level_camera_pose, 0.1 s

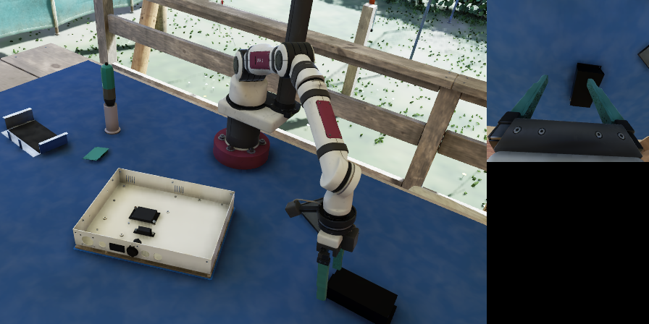R 238 682 574, 12 99 -8, 49 1 87, 80. Camera 768, 6 58 81, 100 -9 0
R559671393512599492549501587080

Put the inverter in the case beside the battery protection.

R571671396514599491552500586080
